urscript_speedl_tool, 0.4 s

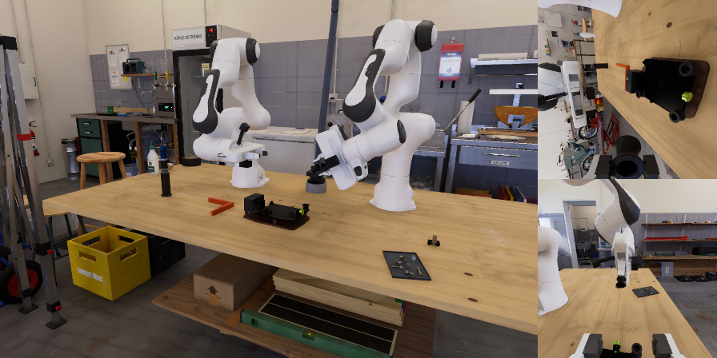R -29 220 1208, 88 0 -47, -47 0 -88, 44. L 171 245 1121, -77 48 42, 42 88 -22, 27. Camera 1229, 0 25 97, 100 0 0

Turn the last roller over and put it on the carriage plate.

speedl(in_tool([0.000, 0.000, 0.000, 0.00, 0.00, 0.00]), a=5) # right
rq_move(115) # right
speedl(in_tool([-0.028, -0.145, 0.176, 0.85, 0.00, 0.02]), a=5) # left
rq_move(254) # left
